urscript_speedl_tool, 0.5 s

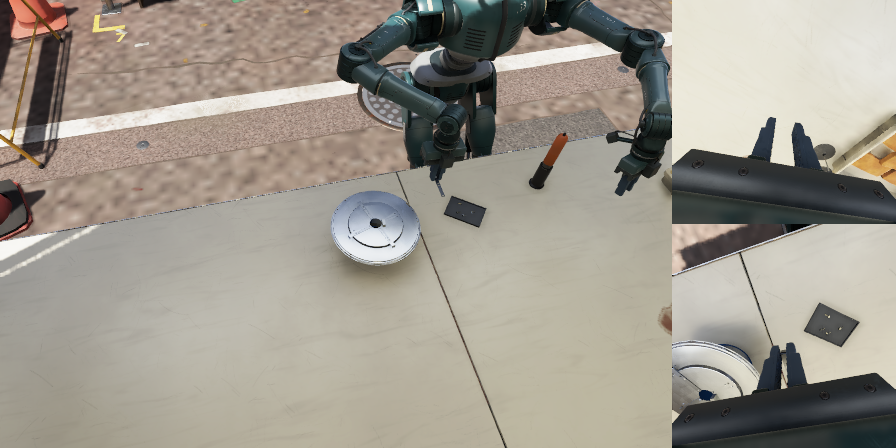R 288 998 851, -1 100 -2, 98 2 19, 9. L 793 974 785, 7 99 -12, 86 0 52, 24. Base. Camera 1914, 0 83 56, 100 0 0

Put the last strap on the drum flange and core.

speedl(in_tool([-0.088, -0.140, -0.007, -0.02, 0.03, 1.56]), a=5) # right
rq_move(241) # right
speedl(in_tool([0.000, 0.000, 0.000, 0.00, 0.00, 0.00]), a=5) # left
rq_move(200) # left
set_base([0.000, 0.000, 0.000])
